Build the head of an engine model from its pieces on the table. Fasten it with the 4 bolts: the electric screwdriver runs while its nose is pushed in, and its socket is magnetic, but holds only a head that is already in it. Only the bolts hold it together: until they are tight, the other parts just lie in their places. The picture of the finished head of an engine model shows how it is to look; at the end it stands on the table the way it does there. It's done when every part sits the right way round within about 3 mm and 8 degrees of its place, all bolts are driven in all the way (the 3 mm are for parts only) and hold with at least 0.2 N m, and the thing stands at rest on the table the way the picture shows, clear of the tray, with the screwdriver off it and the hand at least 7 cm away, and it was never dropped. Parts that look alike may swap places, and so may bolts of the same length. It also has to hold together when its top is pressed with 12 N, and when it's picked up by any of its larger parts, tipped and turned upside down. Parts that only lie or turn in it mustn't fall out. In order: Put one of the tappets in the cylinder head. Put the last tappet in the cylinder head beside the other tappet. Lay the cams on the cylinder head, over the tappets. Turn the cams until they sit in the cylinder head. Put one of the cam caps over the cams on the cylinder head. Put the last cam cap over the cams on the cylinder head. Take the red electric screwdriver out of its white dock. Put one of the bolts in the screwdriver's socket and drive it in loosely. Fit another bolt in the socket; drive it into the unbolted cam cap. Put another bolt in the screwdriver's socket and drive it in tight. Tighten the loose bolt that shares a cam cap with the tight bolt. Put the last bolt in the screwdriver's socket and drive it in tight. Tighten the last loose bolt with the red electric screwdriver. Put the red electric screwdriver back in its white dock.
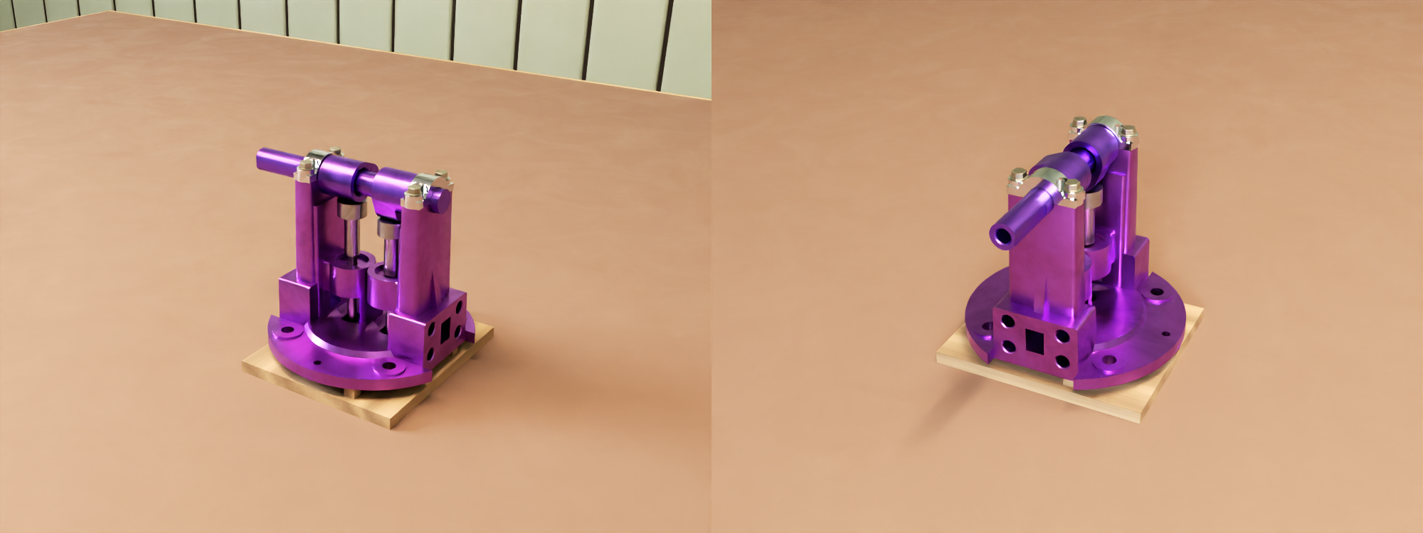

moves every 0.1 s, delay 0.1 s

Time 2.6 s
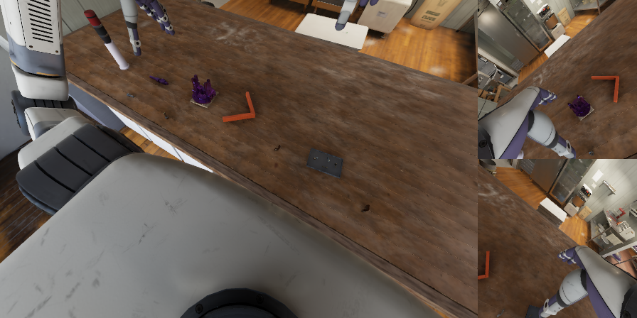C563 R556531339499600500554500584096t515488623i521606624m504606625r487607622l472604602e602507265 L450556366500600500446500416096t515512623i521394624m504394625r487393622l472396602e394570314 E533563

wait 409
R500499500 L500499500
R500494500 L500494500
R500488500e500487500 L500488500
R500481500e501479500 L500481500
R500476499e502474501 L500476500e501476498
R500473499e502472501 L500473499e501473499
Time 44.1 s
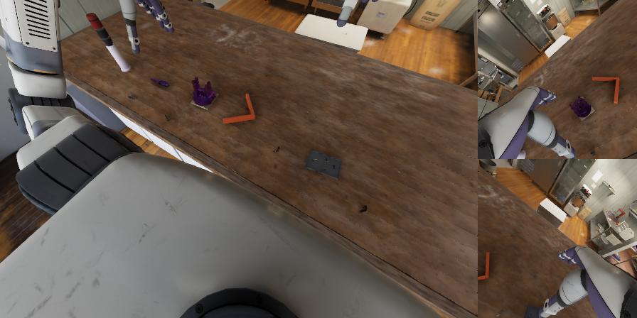C563 R556530339499600500554500584096t515488623i521606624m504606625r487607622l472604602e602506265 L450555366500600500446500416096t515512623i521394624m504394625r487393622l472396602e394569314 E533563

R500469500e501468501 L500469500e501469499
R500466501e502464502 L500466500e501466498
R500466500e503463503 L500465500e502466498
R500466500e505463505 L500466500e503467497
R500468500e507464506 L500469500e504469496
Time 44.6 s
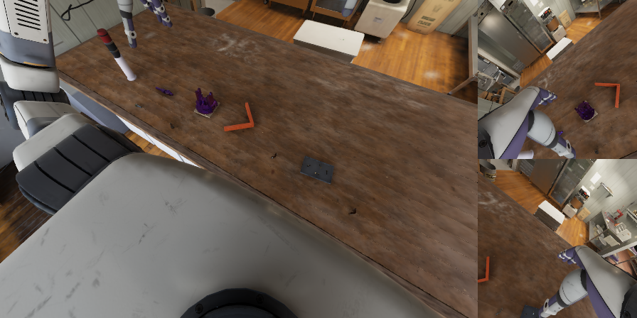C563 R556526339499600500554500584096t515488623i521606624m504606625r487607622l472604602e600503264 L450551366500600500446501416096t515512623i521394624m504394625r487393622l472396602e393565315 E533563

R499472500e509466507 L500473500e505473495
R499478500e510470508 L500478500e505478495
R500483501e510475509 L500483501e505483495
R500490501e510482509 L500489501e505489495
R500496500e509490508 Le505496495
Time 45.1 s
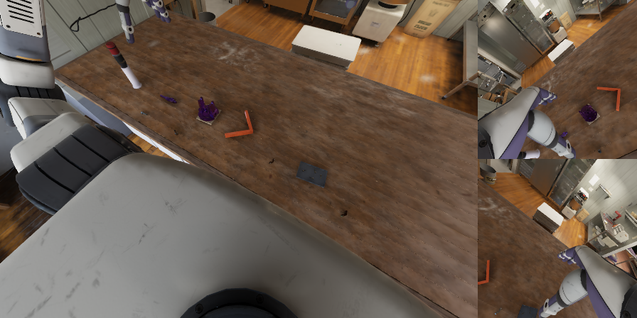C563 R556524339499600500554500584096t515488623i521606624m504606625r487607622l472604602e600501263 L450550366500600500446501416096t515512623i521394624m504394625r487393622l472396602e393563316 E533563

hold
hold
hold
hold
hold
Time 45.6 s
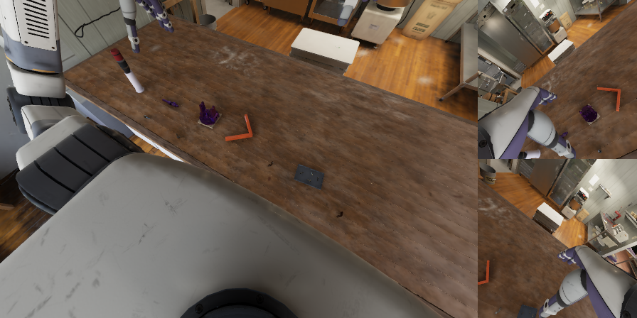C563 R556529339499600500554500584096t515488623i521606624m504606625r487607622l472604602e602505265 L450555366500600500446500416096t515512623i521394624m504394625r487393622l472396602e394568315 E533563

hold
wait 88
B500501500
B500508500
B500519500
B500532500
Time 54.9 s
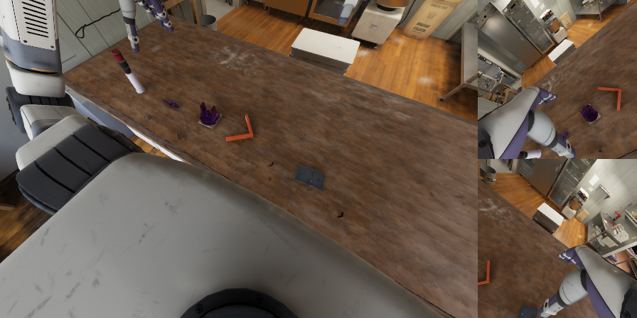C563 R556529339499600500554500584096t515488623i521606624m504606625r487607622l472604602e601505265 L450554366500600501446501416096t515512623i521394624m504394625r487393622l472396602e393568315 E533563

B500543500
B500553500
B500560501
B500563501
B500564500
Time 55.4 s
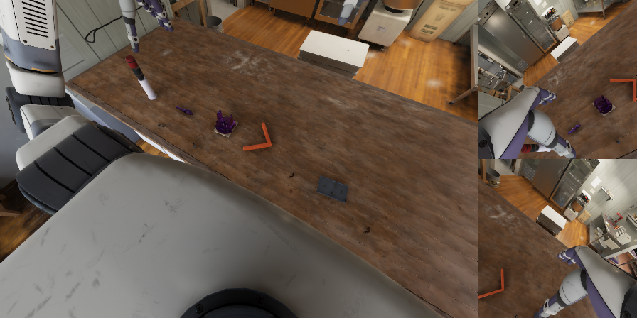C563 R556529339499600500554500584096t515488623i521606624m504606625r487607622l472604602e604505263 L450554366500600500446500416096t515512623i521394624m504394625r487393622l472396602e396568313 E533563

B500561500
B499557500
R501500500 B499549500
B501540500
B501529500
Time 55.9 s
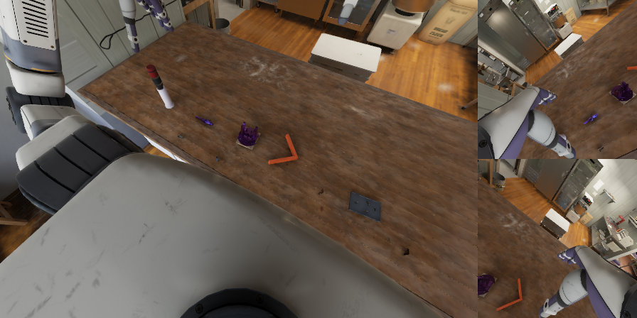C563 R556529339500600500554500584096t515488623i521606624m504606625r487607622l472604602e604505263 L450555366501600500446501416096t515512623i521394624m504394625r487393622l472396602e396568313 E533563

B499517500
hold
hold
hold
hold
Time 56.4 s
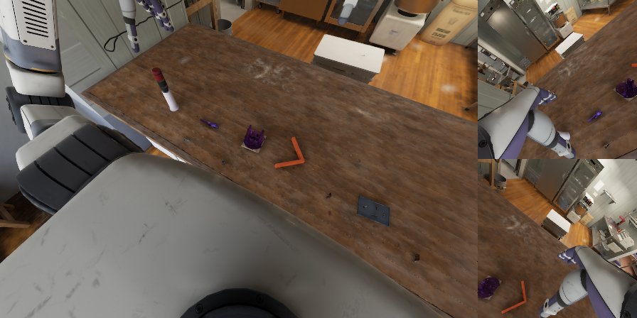C563 R556529340500600500554500584096t515488623i521606624m504606625r487607622l472604602e601505265 L450554366500600500446501416096t515512623i521394624m504394625r487393622l472396602e393568315 E533563

hold
hold
hold
hold
hold
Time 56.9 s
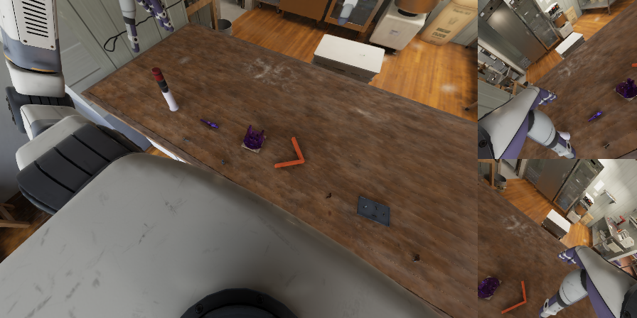C563 R556529340500600500554500584096t515488623i521606624m504606625r487607622l472604602e602505265 L450554366500600500446500416096t515512623i521394624m504394625r487393622l472396602e394568315 E533563

hold
hold
hold
hold
hold
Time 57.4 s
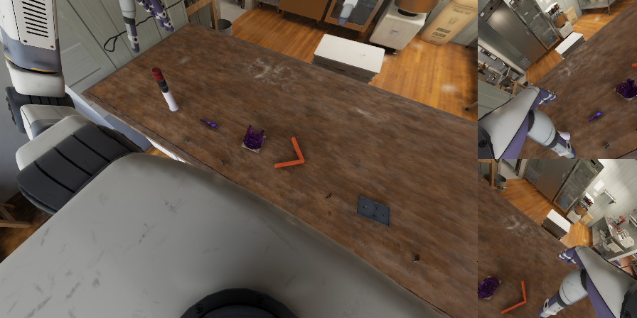C563 R556529340499600500554500584096t515488623i521606624m504606625r487607622l472604602e602505265 L450554366500600500446500416096t515512623i521394624m504394625r487393622l472396602e394568315 E533563

hold
Lm500502500
Li498500500m500519499r500511501l500502501
Li496500500m500544485r500542494l502524507
Li495500500m502556462r502564467l506554496
Lm502542456r503552448l507562468
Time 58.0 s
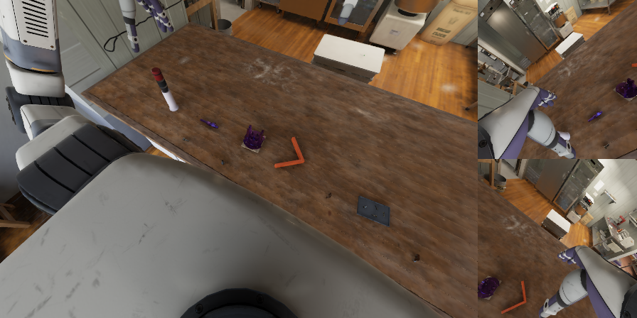C563 R556529340499600500554500584096t515488623i521606624m504606625r487607622l472604602e601505265 L450554366500600500446500416092t515512623i519394624m504415623r487408622l472402605e394568315 E533563

Li498500500m502519468r502523454l504539454
Lr501504475l502512462
Lm500501493
Lm500500495r500500498
Lr500500498l500500498
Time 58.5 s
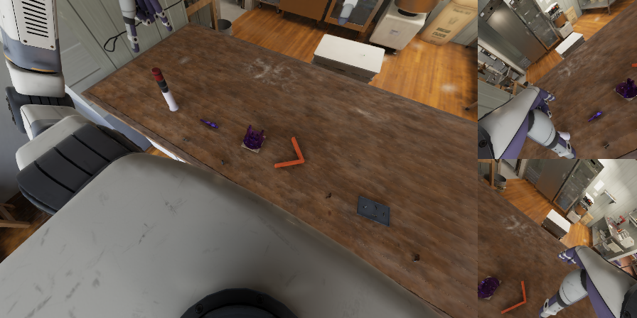C563 R556529340499600500554500584096t515488623i521606624m504606625r487607622l472604602e601505265 L450554366500600500446500416071t515512623i516395624m506457578r490460568l479461562e394568315 E533563

hold
hold
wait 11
Lt500499500i500501500
L499505500500500499500t500488501i500511501
L498512499499499498500
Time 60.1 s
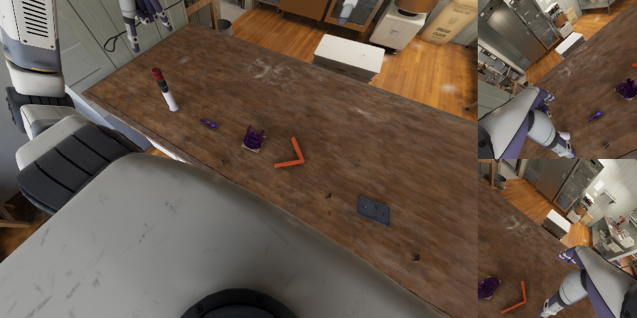C563 R556529340499600500554500584096t515488623i521606624m504606625r487607622l472604602e601505265 L450555366500600500446501416070t515511623i516396624m506456574r490460566l478461560e394568315 E533563

L497524498498499496500t500485501i500515501e500523487
L495537496497498494500t500487500i500514500e500534477
L493546495497498493500t500486500i500514500e500539469
L492548495496498492500t500487500i500512500
L492548495496498492500t500488500i500513500
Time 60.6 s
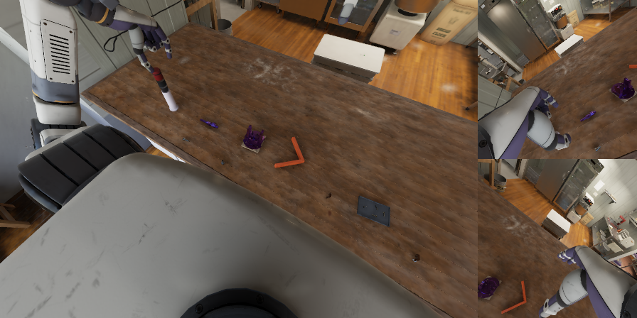C563 R556529340499600500554500584096t515488623i521606624m504606625r487607622l472604602e601505265 L448570365509600497448502414040t515491624i516417625m506456574r490460566l478461560e394582306 E533563

L492550495496497492500t500490500i499512500e512539464
L493551495496497492500t500491500i499504500
L493549494496497492500t500497500i500504500
L493549494496498493500t500498500
L492550495496498493500i500502500
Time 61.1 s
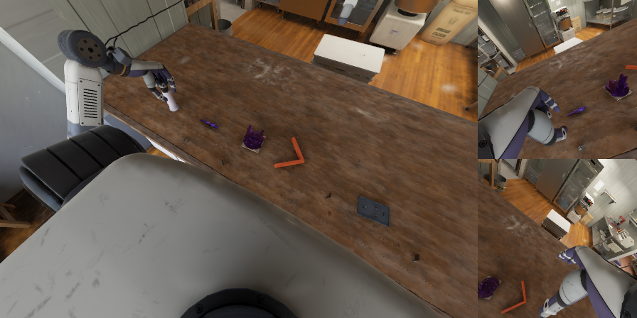C563 R556529340499600500554500584096t515488623i521606624m504606625r487607622l472604602e601505265 L444599361526596489453502412018t515477624i515430625m506457574r490460566l478461560e401603287 E533563

L493550495496498492500t501491498i501509498m500500499r500499499l501500499
L493551495496497492500t501482495i502517495m500500497r500500497l501500497
L493550496496498493500t502479494i503520494m500500497r500500497
L493550496496498493500t501487496i502512496m500500497r500500497l501500497
L494550496496498493500t499513504i498486504m500500502r500500502l500500502
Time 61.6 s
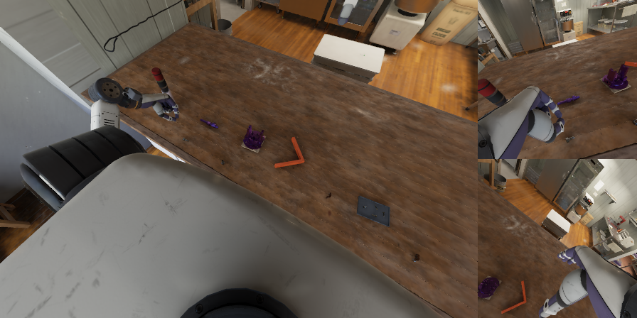C563 R556529340499600500554500584096t515488623i521606624m504606625r487607622l472604602e601505265 L441626358540590483457502410000t516460620i518448621m506457571r490460563l479461557e409613272 E533563

L494550496496497493500r500500502l500500502
L495547497496498493500
L496543498496498494500m500500502r500500502l500500501
L497531499498498496500m500500501r500500501
L499520499499499498500
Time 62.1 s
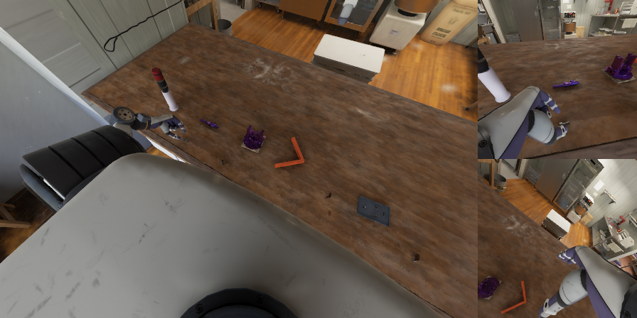C563 R556529340499600500554500584096t515488623i521606624m504606625r487607622l472604602e601505265 L439651356552583478460500408014t515474624i516432625m506457574r490460566l479461559e416618267 E533563

L500509499
L500503500
hold
hold
hold
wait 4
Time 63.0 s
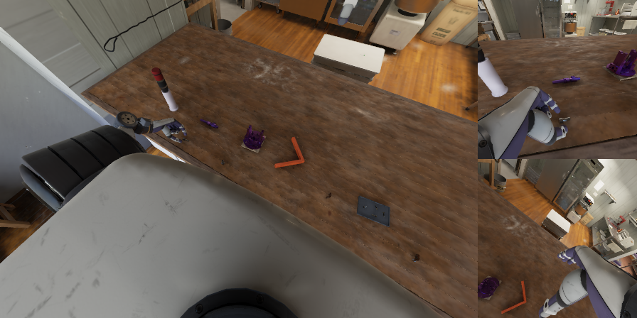C563 R556529340499600500554500584096t515488623i521606624m504606625r487607622l472604602e601505265 L439654356552582478461500408015t515475625i516432625m506457574r490460566l479461559e418619267 E533563

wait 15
L500502500
L500506500
L501508500500500499500
L501508500
L501506500
L500504500499501500500
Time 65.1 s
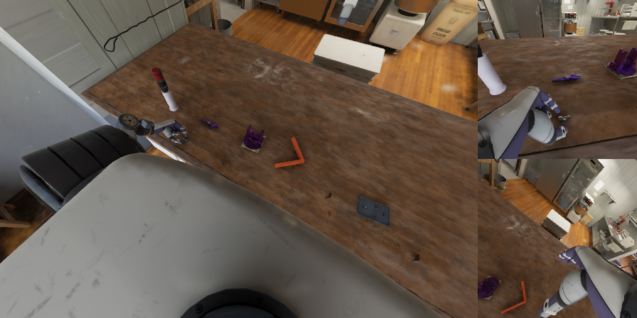C563 R556529340499600500554500584096t515488623i521606624m504606625r487607622l472604602e601505265 L439657356553582478461500408015t515475625i516432625m506457574r490460566l479461559e418620267 E533563

L501503500t499499500
L501501500500500500500
Lt498499500
Li499500500
hold
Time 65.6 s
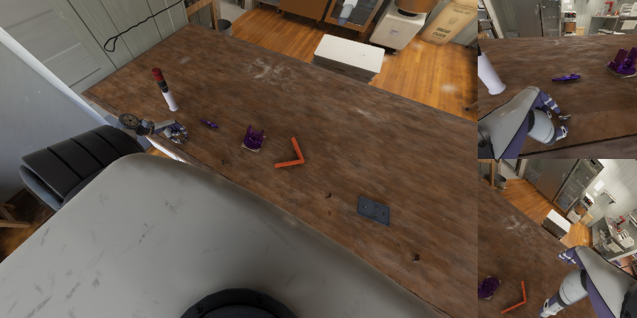C563 R556529340499600500554500584096t515488623i521606624m504606625r487607622l472604602e601505265 L439657356553582477460500408015t516475625i515432625m506457574r490460566l479461559e418619267 E533563

hold
Lt498499499
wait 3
Lt499498500i500501500
Lt500494499i501505499m500500498r500499499l500500499
Lt500491498i501509498m500500497r500500497l501500497e491495498
Lm500500497
Lt500495499i500504499m500500497r500500497
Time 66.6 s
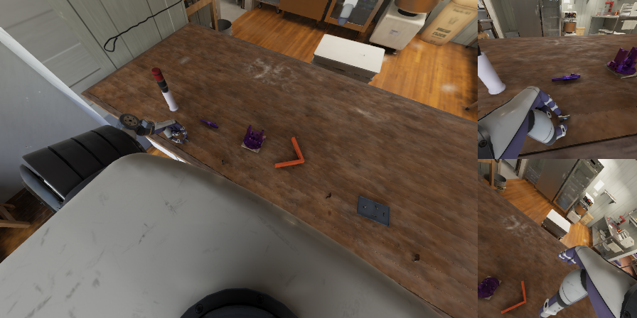C563 R556529340499600500554500584096t515488623i521606624m504606625r487607622l472604602e601505265 L439657356553582477460500408006t516469623i516438624m506457572r490460564l479461558e417619267 E533563

Lt500499500m500500497r500500497l501500498
Lt500501501i500499501m500500497l500500498
Lm500500497r500499497
Lt500500501l500499499
Lt500499500i500502500l500499499
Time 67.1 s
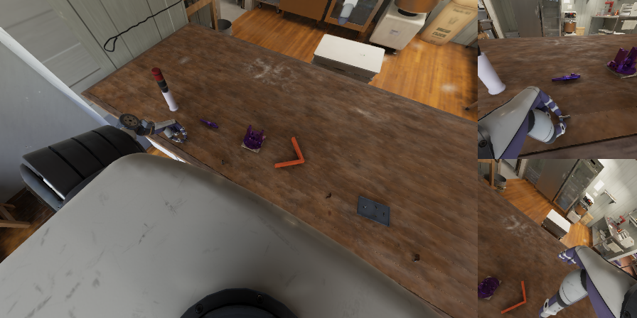C563 R556529340499600500554500584096t515488623i521606624m504606625r487607622l472604602e601505265 L439657356553582477460500408005t516467623i516439624m506456568r490460560l479461555e416618267 E533563

Lt500498500
hold
Li500502500
Lt499498500
Li500503499
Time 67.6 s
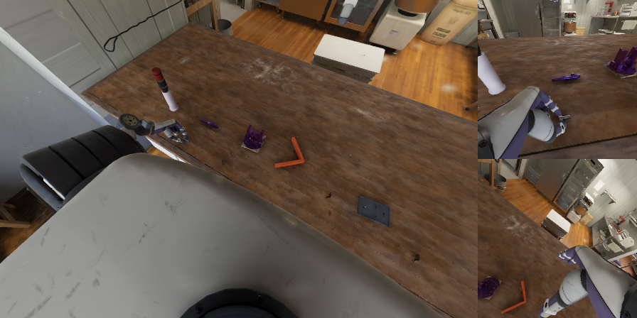C563 R556529340499600500554500584096t515488623i521606624m504606625r487607622l472604602e601505265 L439657356553582477460500408003t516467623i516440625m506457567r490459559l479460554e416618267 E533563

Lt499497499m500499500
Li500503499
hold
hold
hold
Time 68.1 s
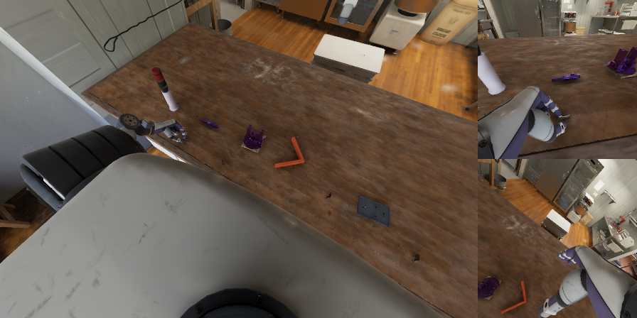C563 R556529340499600500554500584096t515488623i521606624m504606625r487607622l472604602e601505265 L439657356553582477460500408003t516467623i516440625m506456567r490459559l479460554e416618267 E533563

hold
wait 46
L500499500t499498500
L500496500i500502500m500500501r499500501
L502491500i500501500m500500502l500500501
L506484499501500502500t500499500r500500502
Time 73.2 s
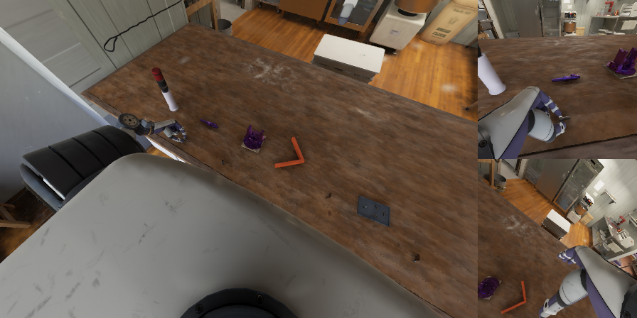C563 R556529340499600500554500584096t515488623i521606624m504606625r487607622l472604602e601505265 L439656356553582477460500408003t515467624i516440625m507456567r490459560l479460554e416618267 E533563

L512480499503500506500m500500502l500500502
L522479499505500510500
L531480498506501514500r500500501
L537482499507501516500m500500501
L539483499508501516500t501499500r500500501
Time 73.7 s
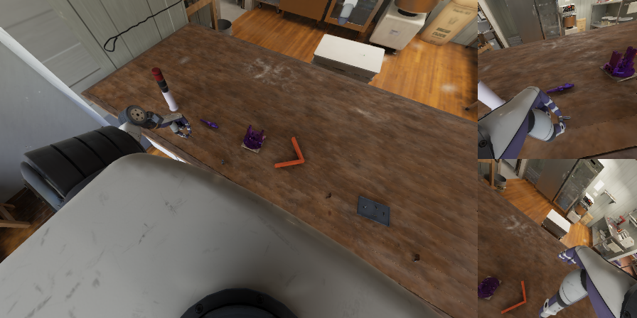C563 R556529340499600500554500584096t515488623i521606624m504606625r487607622l472604602e601505265 L448647356541590482460500408004t515467624i516440625m507456569r490459561l478460556e415617263 E533563

L540484499508501516500e510506504
L541485498508501517500m500500501
L541486498508501517500
L541487497508501517500l501501501
L541487498508500516500
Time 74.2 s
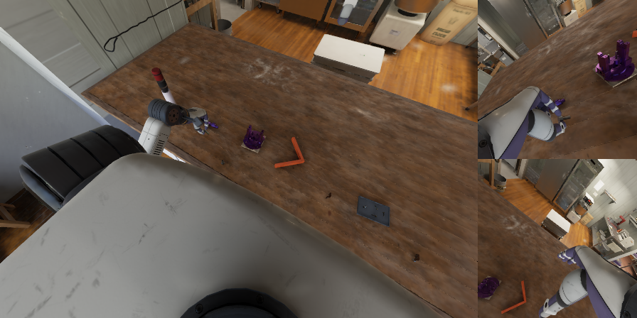C563 R556529340500600500554500584096t515488623i521606624m504606625r487607622l472604602e601505265 L470639355507600498458501409004t515467624i516440625m507456570r490459562l478460556e420620267 E533563

L541488498508500517500
L541489498508501517500
L541490498508501517500
L542491498507501517500
L542491498507501517500
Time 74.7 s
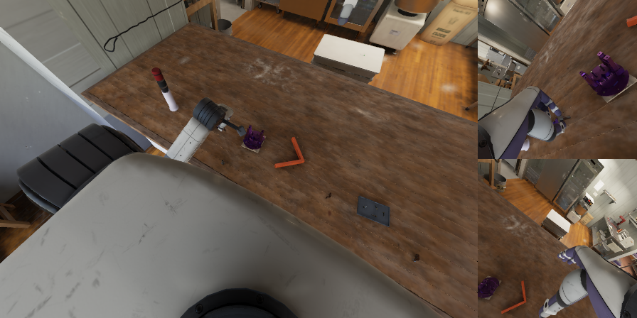C563 R556529340500600500554500584096t515488623i521606624m504606625r487607622l472604602e601505265 L489633355479597511457502410004t515467624i516440625m507456570r490459563l479461557e433625281 E533563

L542492499508501517500
L542493499508500517500
L543494498507500517500
L541496498507501517500
L536501498506501515500i500501500
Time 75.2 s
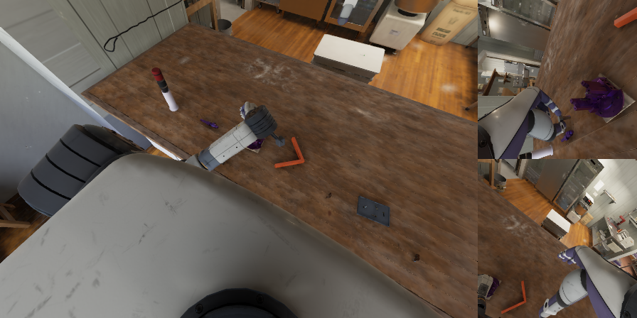C563 R556529340500600500554500584096t515488623i521606624m504606625r487607622l472604602e601505265 L513628354448581525456500410004t516467624i516440625m507456570r490459563l479461557e456626296 E533563

L528506499505500511500
L517511499503500507500
L508512499502501503500t500498500
L502510500
L500507500500500500500
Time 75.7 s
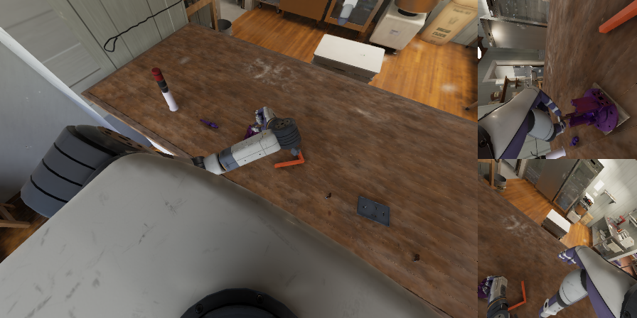C563 R556529340499600500554500584096t515488623i521606624m504606625r487607622l472604602e601505265 L523631354436570531455500410003t516467624i516440625m507456570r490459563l479461557e469625299 E533563

Li500502499
hold
L500500500t500498499i500502500
hold
hold
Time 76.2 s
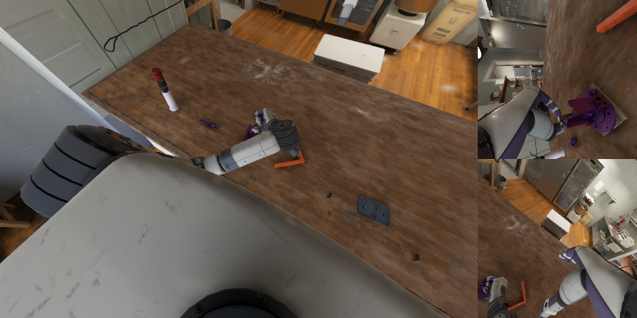C563 R556529340499600500554500584096t515488623i521606624m504606625r487607622l472604602e601505265 L523633354436570531456499410003t516466624i516440625m507456571r490459563l479461557e468625298 E533563

hold
hold
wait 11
Li501503499
hold
hold
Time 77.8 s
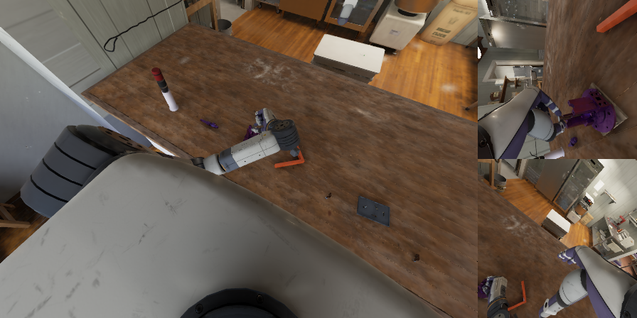C563 R556529340499600500554500584096t515488623i521606624m504606625r487607622l472604602e601505265 L523633354436570531456499410003t516466624i516440626m507456571r490459563l479461557e468625298 E533563

hold
Li500502500
hold
hold
Li500502499
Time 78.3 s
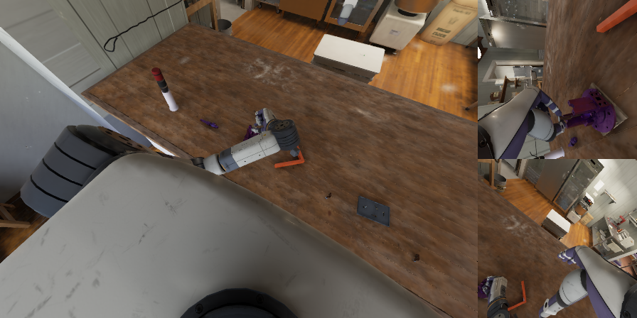C563 R556529340499600500554500584096t515488623i521606624m504606625r487607622l472604602e601505265 L523633354436570531456499410003t516466624i516441626m507456571r490459563l479461557e468625298 E533563

hold
hold
hold
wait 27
Lt501498500
hold
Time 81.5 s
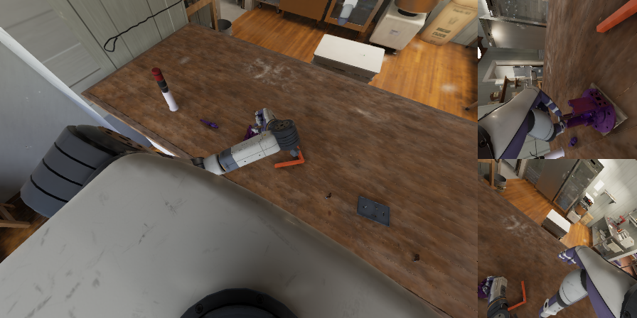C563 R556529340499600500554500584096t515488623i521606624m504606625r487607622l472604602e601505265 L523633354436570531456499410003t516466624i516441625m507456571r490459563l479461557e468625298 E533563

L500500500501500500500
L500501500504500499500
L499502500504500499500t500498499
L499502500
L500503500
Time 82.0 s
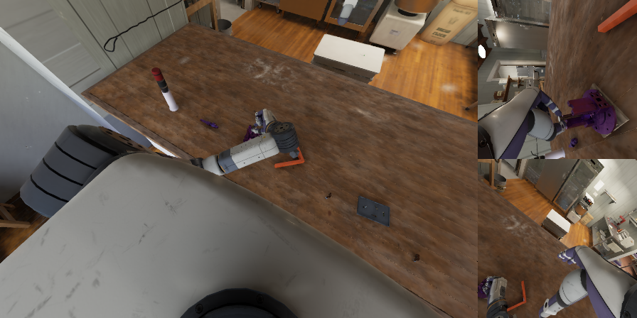C563 R556529340499600500554500584096t515488623i521606624m504606625r487607622l472604602e601505265 L523633354437570533456503410003t516467624i516441625m507456571r490459563l479461557e467625298 E533563

L500503500
L500502500
hold
hold
hold
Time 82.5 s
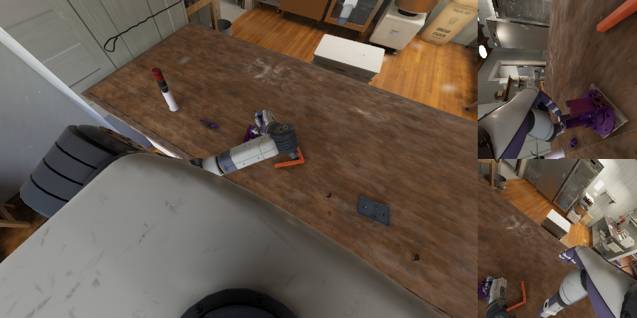C563 R556529340499600500554500584096t515488623i521606624m504606625r487607622l472604602e601505265 L523634354437570534456504410003t516467624i516441625m507456571r490459563l479461557e467625297 E533563

hold
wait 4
Lt499498500
hold
hold
hold
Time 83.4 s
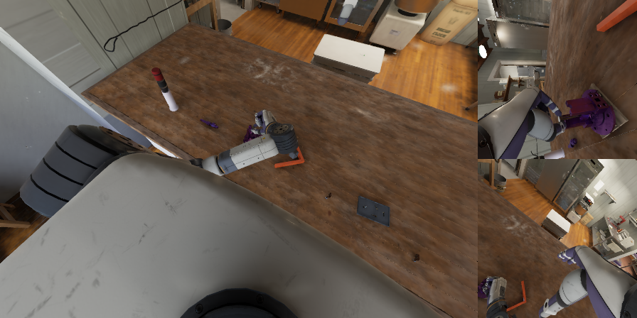C563 R556529340499600500554500584096t515488623i521606624m504606625r487607622l472604602e601505265 L523634354437570534456504410003t515467624i516441625m507456571r490459563l479461557e467625297 E533563

Lt501498499
hold
hold
hold
hold
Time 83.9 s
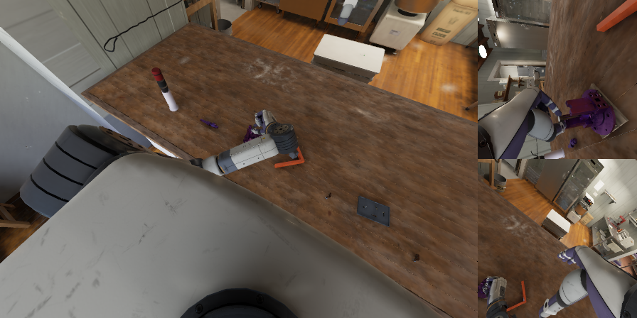C563 R556529340499600500554500584096t515488623i521606624m504606625r487607622l472604602e601505265 L523634354437570534456504410003t516467624i516441625m507456571r490459563l479461557e467625297 E533563

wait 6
Lt500498500
hold
hold
hold
hold
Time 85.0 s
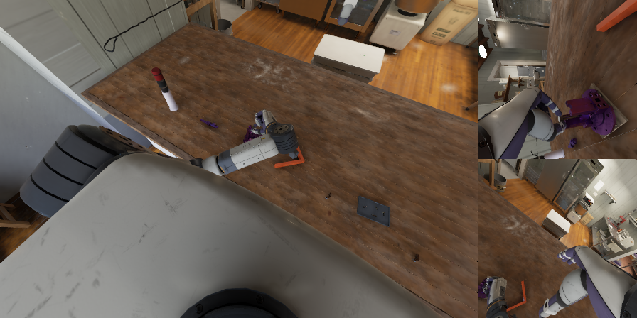C563 R556529340499600500554500584096t515488623i521606624m504606625r487607622l472604602e601505265 L523634354437570534456504410003t516467624i516441625m507456571r490459563l479461557e467625297 E533563

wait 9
L500502500
L500504500
L500505500
L500504500
L499505500
